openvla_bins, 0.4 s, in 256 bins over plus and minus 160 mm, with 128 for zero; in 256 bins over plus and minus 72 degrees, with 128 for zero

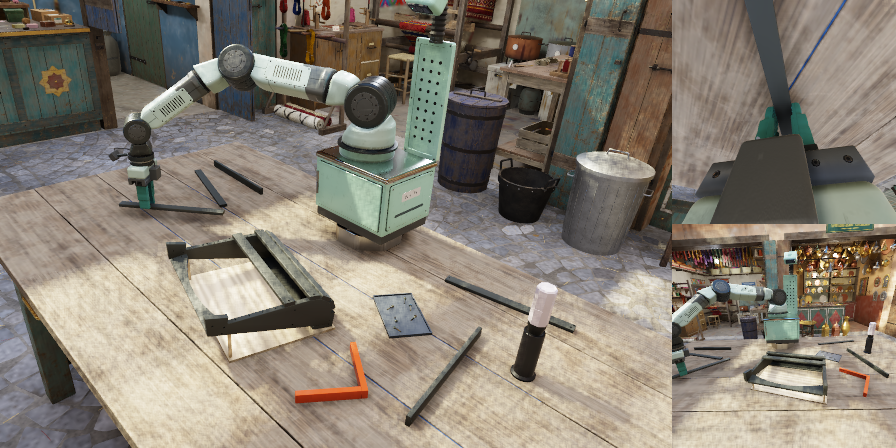R -554 -64 1502, -5 88 47, -9 46 -88, 23. Camera 713, 5 -88 -47

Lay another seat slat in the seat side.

160 110 73 128 137 132 26
